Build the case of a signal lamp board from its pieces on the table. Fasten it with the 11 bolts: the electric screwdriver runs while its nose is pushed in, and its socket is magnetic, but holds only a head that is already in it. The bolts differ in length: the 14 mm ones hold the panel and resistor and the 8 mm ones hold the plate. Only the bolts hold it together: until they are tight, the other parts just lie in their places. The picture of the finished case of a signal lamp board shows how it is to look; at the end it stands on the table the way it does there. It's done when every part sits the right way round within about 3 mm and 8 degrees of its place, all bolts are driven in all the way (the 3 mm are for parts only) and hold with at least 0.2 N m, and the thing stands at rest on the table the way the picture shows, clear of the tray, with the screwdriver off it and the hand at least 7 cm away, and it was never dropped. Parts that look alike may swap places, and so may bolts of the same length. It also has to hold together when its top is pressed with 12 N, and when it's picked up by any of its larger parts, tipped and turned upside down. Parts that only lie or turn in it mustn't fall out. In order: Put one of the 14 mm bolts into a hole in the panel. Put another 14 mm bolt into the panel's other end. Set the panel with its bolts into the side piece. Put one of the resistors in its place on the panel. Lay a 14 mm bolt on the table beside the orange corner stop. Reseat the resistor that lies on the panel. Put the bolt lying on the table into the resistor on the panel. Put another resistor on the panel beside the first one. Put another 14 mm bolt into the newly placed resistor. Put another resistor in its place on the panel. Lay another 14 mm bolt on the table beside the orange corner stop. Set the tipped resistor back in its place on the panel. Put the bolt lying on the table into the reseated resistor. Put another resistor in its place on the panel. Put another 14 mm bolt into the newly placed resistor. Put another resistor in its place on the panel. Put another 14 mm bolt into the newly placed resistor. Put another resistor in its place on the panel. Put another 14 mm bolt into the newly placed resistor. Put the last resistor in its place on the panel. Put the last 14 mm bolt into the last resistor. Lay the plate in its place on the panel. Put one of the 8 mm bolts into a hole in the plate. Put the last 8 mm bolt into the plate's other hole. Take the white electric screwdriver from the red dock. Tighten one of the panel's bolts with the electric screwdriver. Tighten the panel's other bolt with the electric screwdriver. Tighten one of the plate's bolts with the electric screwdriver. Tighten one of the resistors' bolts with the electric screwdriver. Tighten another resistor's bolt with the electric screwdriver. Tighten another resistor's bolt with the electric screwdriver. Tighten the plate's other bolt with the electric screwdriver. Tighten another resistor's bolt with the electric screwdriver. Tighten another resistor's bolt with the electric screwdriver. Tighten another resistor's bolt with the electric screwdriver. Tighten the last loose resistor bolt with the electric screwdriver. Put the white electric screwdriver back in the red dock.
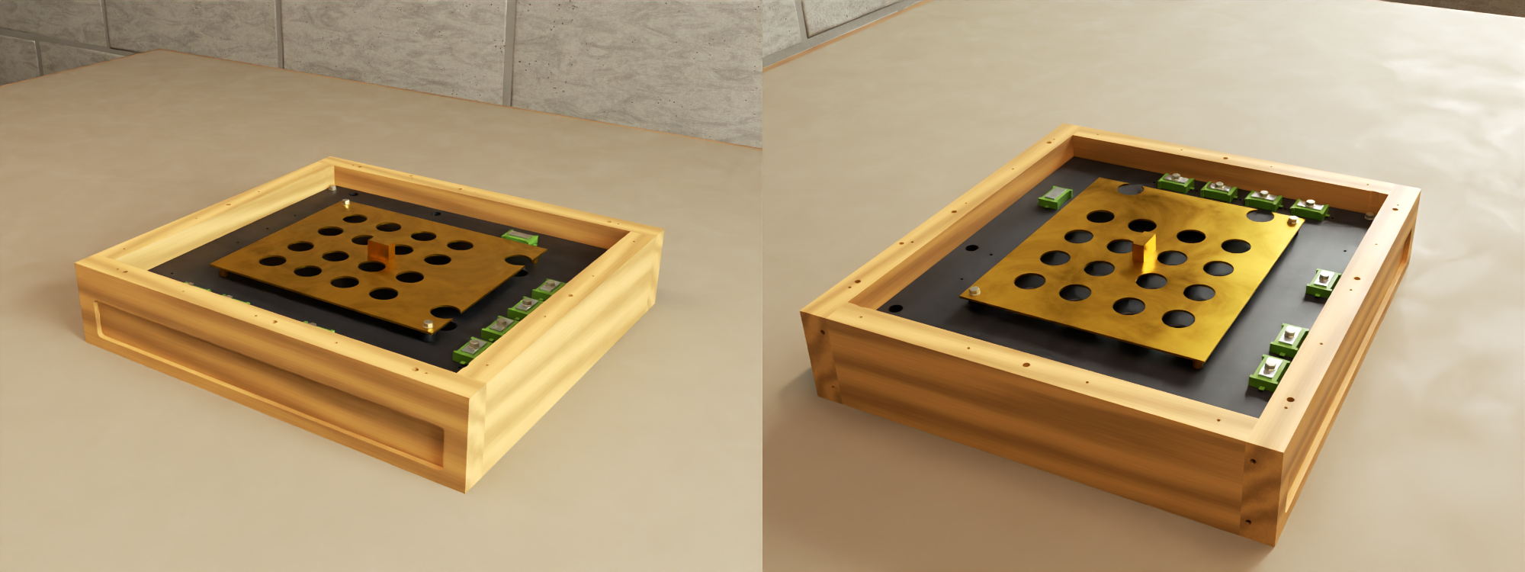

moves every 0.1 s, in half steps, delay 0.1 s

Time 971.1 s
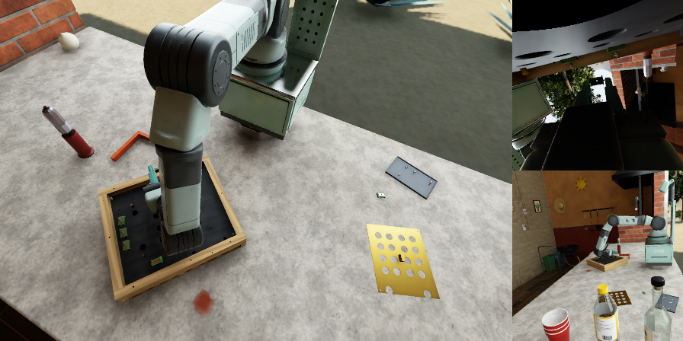C557 R442637337455522587411497455028e481553326

R486510500
R494504500501500499500
R497502500
hold
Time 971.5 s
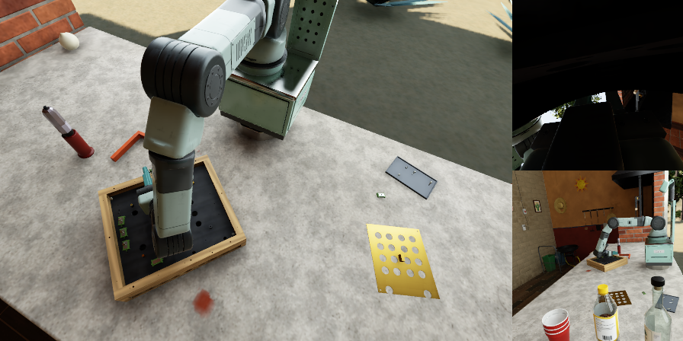C557 R439639337456519588410500455028e478558327

hold
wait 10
R500502500
R501506499
R501508499
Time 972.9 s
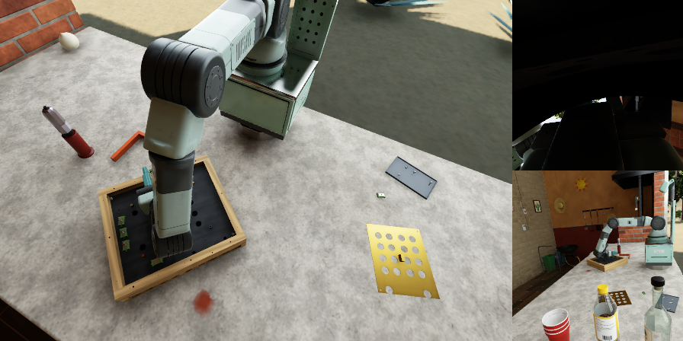C557 R439639337456519588410500455028e478558327

R503508500
R501506501
R500506500
R500506500
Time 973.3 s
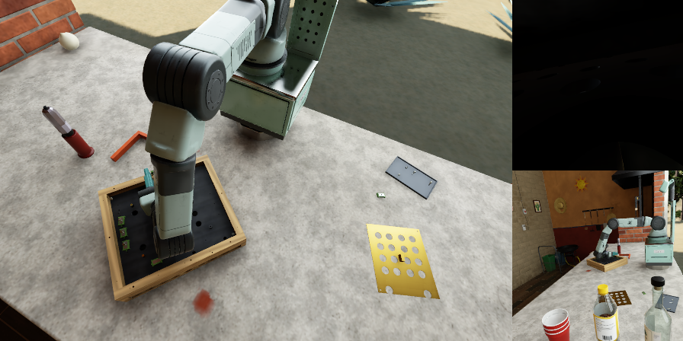C557 R439641337456519588411500455028e478560326

hold
R500502500
R500502500
R500504500
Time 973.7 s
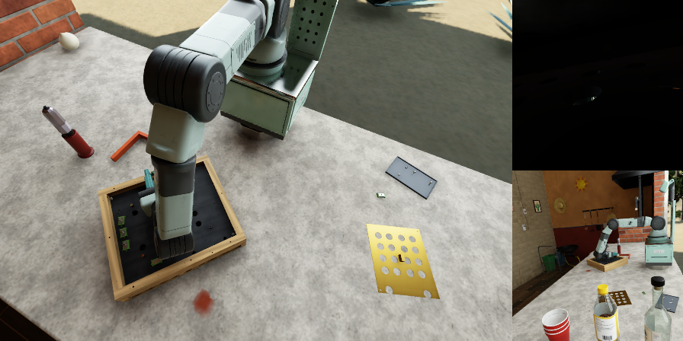C557 R439642337456519588410500455028e478561326

hold
R500502500
R500500500
hold
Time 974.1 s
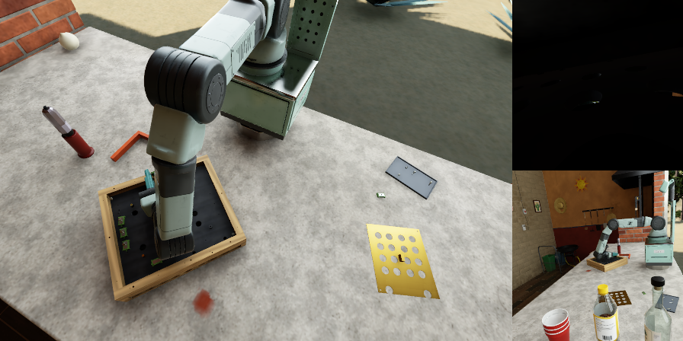C557 R439642337456519588410500455028e478561326

hold
hold
hold
hold
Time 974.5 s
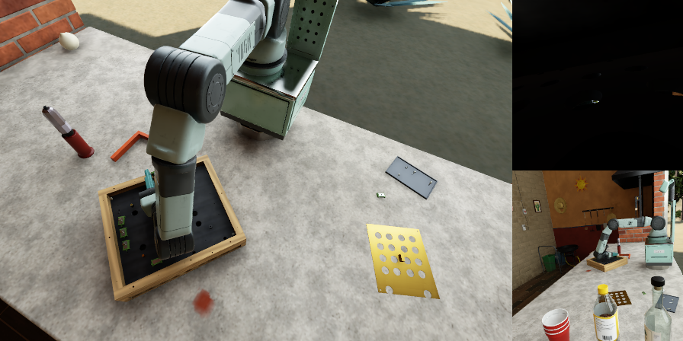C557 R439642337456519588411500455028e478561326

hold
hold
hold
hold
hold
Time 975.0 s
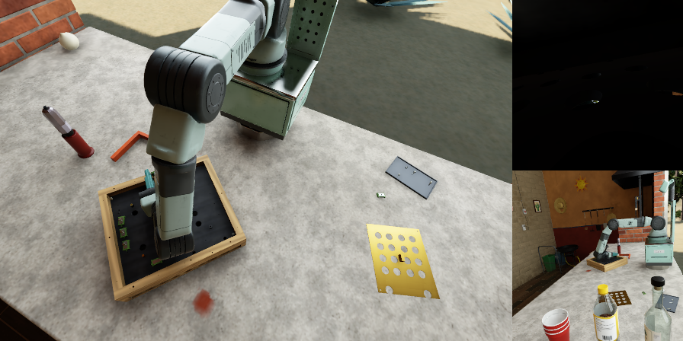C557 R439642337456519588410500455028e478561326

hold
hold
hold
hold
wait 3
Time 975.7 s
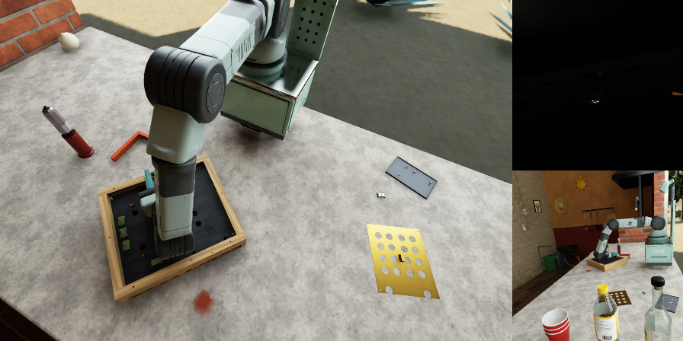C557 R439642337456519588410500455028e478561326

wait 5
R500500500500500500515
R500500500500502500508
hold
hold
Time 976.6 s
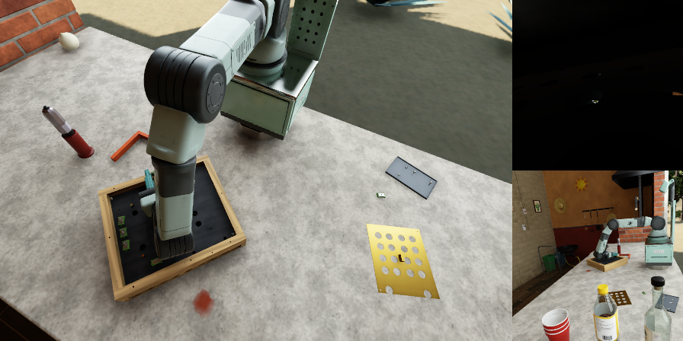C557 R439642337457519588410500456033e478561326

R501496499500500500496
R503484494
R504470490496500501500
R504464493486504506500
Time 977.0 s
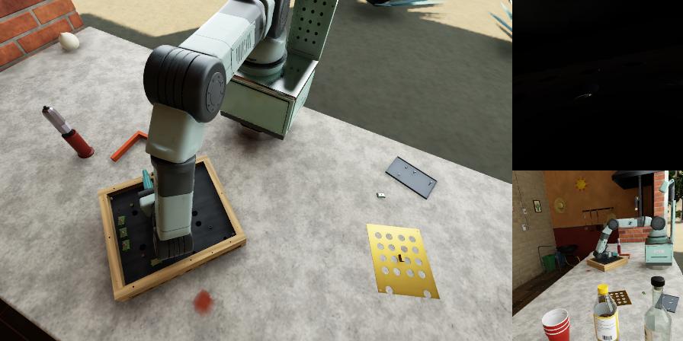C557 R439640337457519588410500456038e478560326

R501464496472510509500
R500476500458516512500
R499488504447522515497
R500496506445526517507
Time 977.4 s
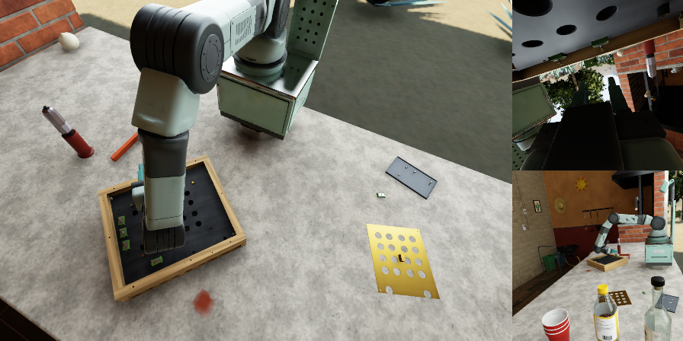C557 R440633336461535585408486464038e477546329

R499498504445530514500
R499500504446534512500
R499500504448536511500
R500500503451538508500
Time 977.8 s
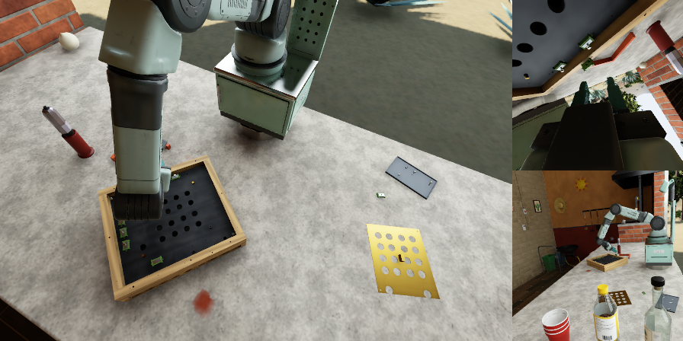C557 R439633337473564572406466495035e473528337

R500502500451542505500
R500502500453544502503
R501502501458544501500
R501502501458546498496
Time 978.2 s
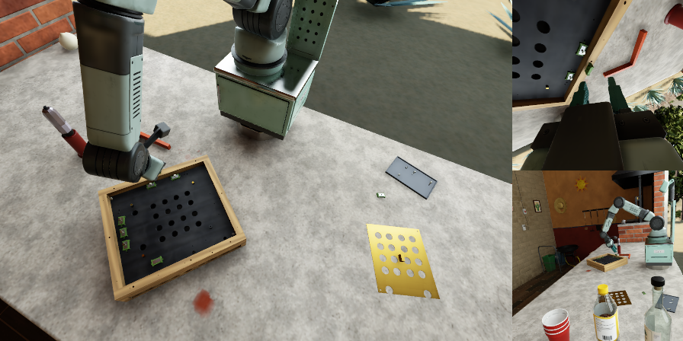C557 R439633337489586550413468537038e468516348

R500502500457548495500
R500502500460550492500
R501502499464550488500
R500500500464550485500
